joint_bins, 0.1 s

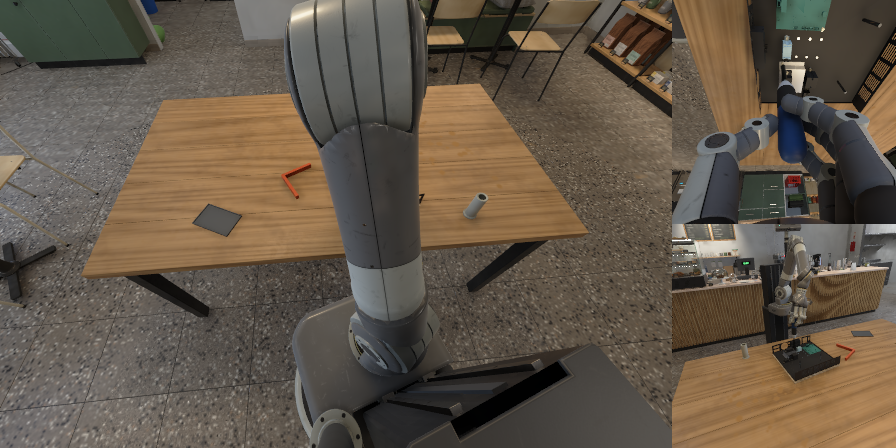R joints -24 18 -50 112 -21 55 -23, 509 -250 231, 2 -35 -94, 98 -17 9, 25, tips 0 -18 176, 30 5 173, 0 31 180, -30 6 174. Torso joints 684. Base. Head -22 57. Camera 5 130 780, 51 -20 -84, -37 -93 0

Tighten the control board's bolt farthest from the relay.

125 123 126 124 122 137 127 17 128 128 128 128 128 128 128 128 128 128 128 128 128 128 128 128 128 128
